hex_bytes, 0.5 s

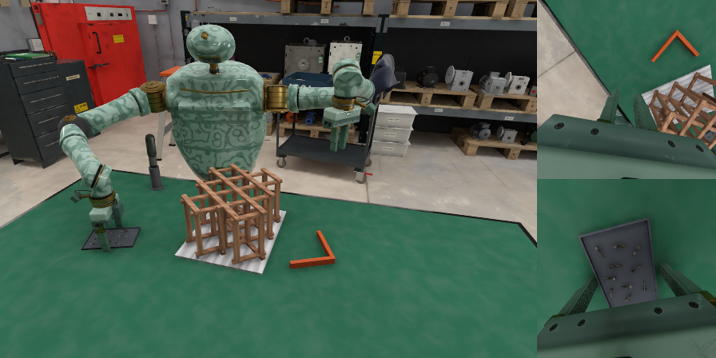R -475 616 772, 0 100 0, -11 0 99, 110. L 222 354 898, 0 100 0, -82 0 -57, 26. Base. Camera 628, 1 47 88, 100 -2 0

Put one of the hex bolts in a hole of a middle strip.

7E480B588800800800005800800800800800800C2A800800800
